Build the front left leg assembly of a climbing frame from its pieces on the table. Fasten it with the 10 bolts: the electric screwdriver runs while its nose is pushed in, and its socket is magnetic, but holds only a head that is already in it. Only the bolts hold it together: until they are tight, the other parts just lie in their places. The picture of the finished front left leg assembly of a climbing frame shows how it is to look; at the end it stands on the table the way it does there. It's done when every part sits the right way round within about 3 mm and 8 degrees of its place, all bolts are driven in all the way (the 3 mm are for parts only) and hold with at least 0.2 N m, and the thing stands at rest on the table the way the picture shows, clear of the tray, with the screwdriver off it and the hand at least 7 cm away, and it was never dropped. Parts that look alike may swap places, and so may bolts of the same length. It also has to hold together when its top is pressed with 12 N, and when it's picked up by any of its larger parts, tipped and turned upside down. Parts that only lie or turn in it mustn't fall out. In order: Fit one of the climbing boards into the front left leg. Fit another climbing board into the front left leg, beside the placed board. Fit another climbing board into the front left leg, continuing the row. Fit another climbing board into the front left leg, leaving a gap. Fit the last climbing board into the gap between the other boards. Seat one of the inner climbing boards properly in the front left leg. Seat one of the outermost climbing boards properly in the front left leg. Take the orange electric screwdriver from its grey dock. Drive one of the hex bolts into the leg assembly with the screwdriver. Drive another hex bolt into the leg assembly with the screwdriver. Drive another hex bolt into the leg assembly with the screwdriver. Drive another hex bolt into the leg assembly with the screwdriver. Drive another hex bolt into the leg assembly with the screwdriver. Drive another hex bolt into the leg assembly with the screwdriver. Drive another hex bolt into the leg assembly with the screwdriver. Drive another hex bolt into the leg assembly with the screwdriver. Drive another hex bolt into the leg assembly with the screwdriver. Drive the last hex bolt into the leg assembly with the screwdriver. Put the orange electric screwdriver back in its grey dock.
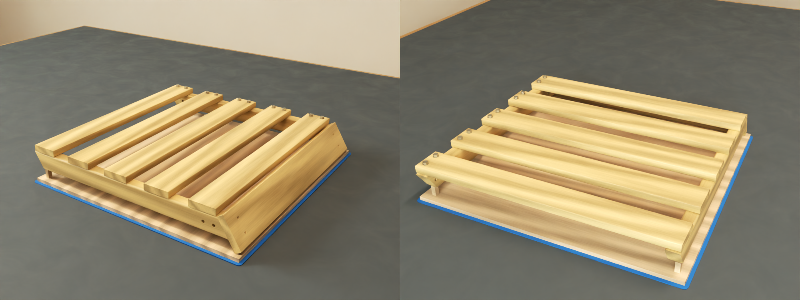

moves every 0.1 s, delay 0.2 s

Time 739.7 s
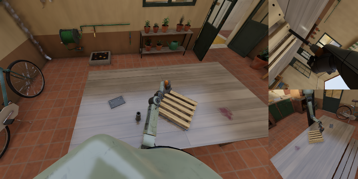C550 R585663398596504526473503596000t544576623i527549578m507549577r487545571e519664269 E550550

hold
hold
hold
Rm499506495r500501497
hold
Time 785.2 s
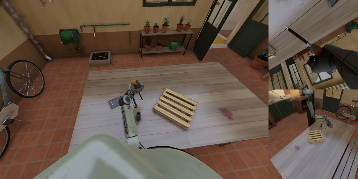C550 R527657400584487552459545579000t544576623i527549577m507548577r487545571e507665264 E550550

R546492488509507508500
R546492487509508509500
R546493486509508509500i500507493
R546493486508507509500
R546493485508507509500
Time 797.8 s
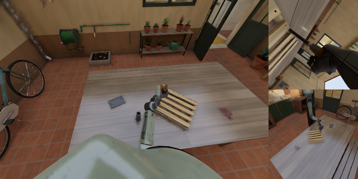C550 R577661385596505527473505596000t544576623i527549577m507548577r487545571e515667256 E550550

hold
Ri501507493
hold
hold
Rm499505496
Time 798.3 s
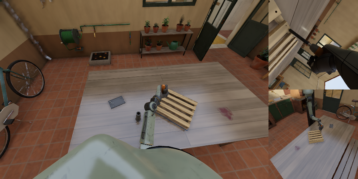C550 R577662385596505527473505596000t544576623i527549577m507548577r487545571e515667256 E550550

hold
Rr499501498
hold
R500503500
hold
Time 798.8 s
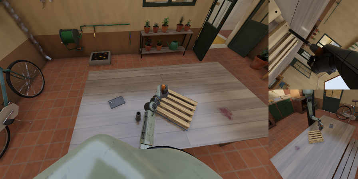C550 R577662385596505527473505596000t544576623i527549577m507548577r487545571e515667256 E550550

hold
R500503500
Rm501506497
R500504500r501501498
hold
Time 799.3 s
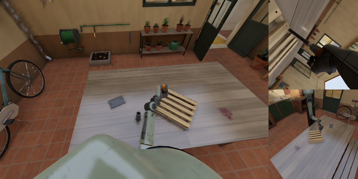C550 R577662385596505527473504596000t544576623i527549577m507548577r486545571e515667256 E550550

Ri502507493
hold
R501503500
hold
hold
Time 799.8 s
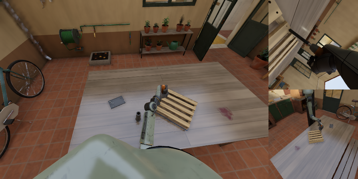C550 R577662385596505527473505596000t544576623i528549577m507548577r487545571e515667256 E550550

R500503500i500507494
Rm499505496
hold
hold
R500503500r499501498
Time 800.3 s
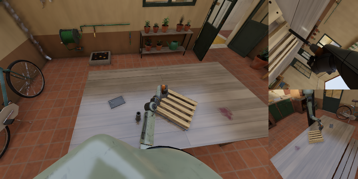C550 R577662385596505527473505596000t544576623i527550577m507548577r487545571e515667256 E550550

hold
Ri501507493
R500503500
hold
R500503500
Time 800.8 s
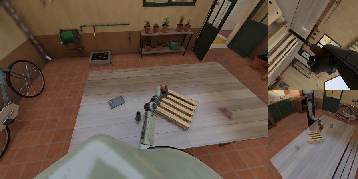C550 R577663385596505527473504596000t544576623i527550577m507548577r486545571e515667256 E550550

Rm501505497
R500503500r501501497
R500504501
hold
hold
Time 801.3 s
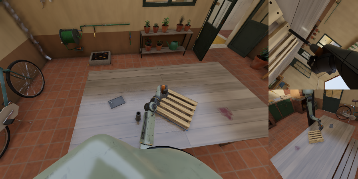C550 R577663385596505527473504596000t544576623i527549577m507548577r486545571e515667256 E550550

hold
hold
Rr500501498
Rm500505496
hold
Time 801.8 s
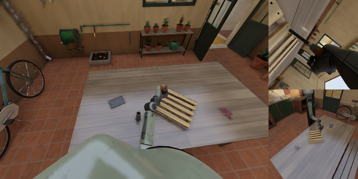C550 R577663386596505527472505596000t544576623i527550578m507549578r487545571e515667256 E550550

hold
hold
hold
Rm499506497r499501498
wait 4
R500503500
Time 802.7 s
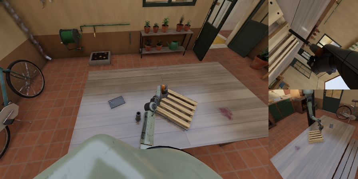C550 R577663385596505527473505596000t544576623i527549577m506548577r486545571e515667256 E550550

hold
Rr501502498
Rm501505496
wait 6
R500502500r500501497
R499501500
R498499500
R498497500r499501498
R498495500
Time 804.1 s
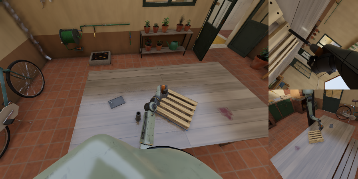C550 R576662385596504527473505596000t544576623i527549577m507548577r487545570e515667256 E550550

R498492500m499505497
R498489501
R499490500
R500494499
hold
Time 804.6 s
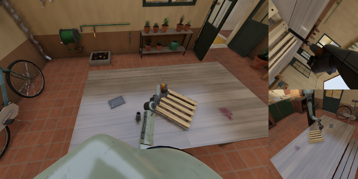C550 R576659385596503527473505596000t544576623i527549577m507548577r486545571e515667256 E550550

hold
Rr500502498
hold
hold
hold
Rm500505496
Rr501501498
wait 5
Rm501506497r499502498
hold
hold
hold
hold
Rm499505496
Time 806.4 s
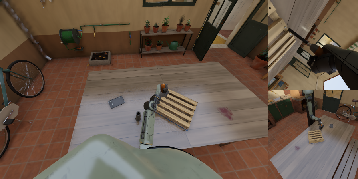C550 R576658385596503526473505596000t544576623i527550577m507548577r487545571e515667256 E550550

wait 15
Rr500501498
hold
hold
hold
hold
hold
hold
hold
hold
Rm501506497
hold
hold
hold
hold
Rm499505496
R499498500
R498496501
R491495502500502501500
R481495504500503501500
R469497506500504501500
R459500507500506501500
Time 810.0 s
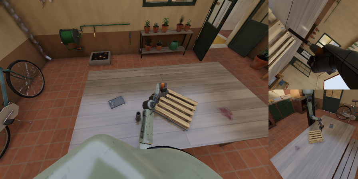C550 R573657386597503525475504597000t544576623i527549577m507548577r487545571e514667257 E550550

R452502507500507501500
R450503505500507501500
R450504503499506501500
R450505502500506501500
R449506500500507501500
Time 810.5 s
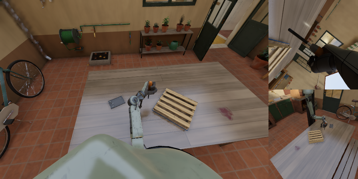C550 R546658388599503513486504599000t544576623i527549577m507548577r487545571e508665265 E550550

R449505497500507501500r501502497
R449505494500506502500
R449506493500506502500
R449506492499507501500r500502498
R449505491499507501500m500506497
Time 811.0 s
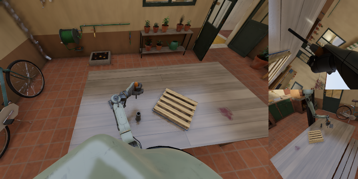C550 R521661386600504503496503600000t544576623i527550577m507548577r487545570e499662272 E550550

R450505489500507502500r499502498
R453504487500507502500
R454503485500507502500
R453502483500507502500
R454504482500506501500
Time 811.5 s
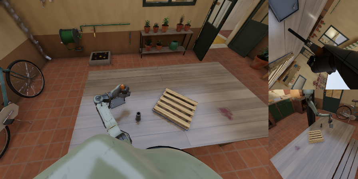C550 R491664378599505490509503600000t544576623i527550577m507549577r487545571e481654282 E550550

R458506483499506501500
R466509485499506502500
R476511489500505502500m500505496
R486511494r500501498
R495509498
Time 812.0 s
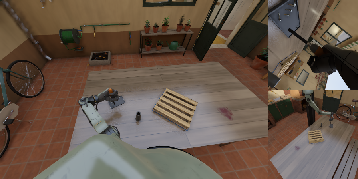C550 R472667370598505482518503598000t544576623i527550577m507549577r487545571e469646286 E550550

R500507500500501502500
R501504500
hold
R500500500
hold
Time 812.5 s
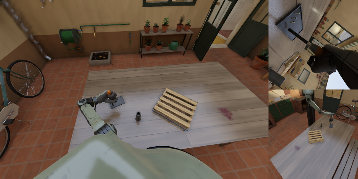C550 R469671369598505480520503598000t544576623i527550577m507548577r487545571e464642289 E550550

hold
hold
hold
hold
Rr499501498
hold
hold
hold
hold
Rr500501498
hold
hold
hold
Rr501501498
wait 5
Rr499502498
hold
hold
Rm500505497
hold
hold
Rr500501498
hold
hold
hold
hold
Ri500507494
hold
hold
hold
hold
R500500500
R500501500
R500502500
R500503500i501507493
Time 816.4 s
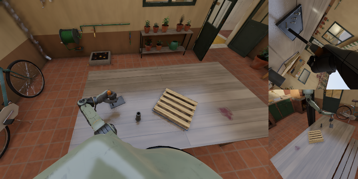C550 R470672369598506480520504598000t544576623i527550578m507548577r487545571e464642289 E550550

R500503501
R500502501
R500501500
R500501500501498501500
R500500500501497501500
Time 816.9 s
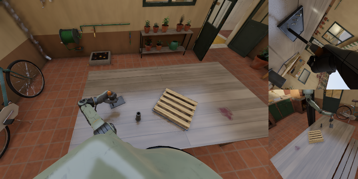C550 R469673369598506480520503598000t544576623i527550577m507548577r487545571e464641290 E550550

R500499501500496501500
R500500502500495500500
R501500501500495500500
R501499501500495500500
R501499502500496500500
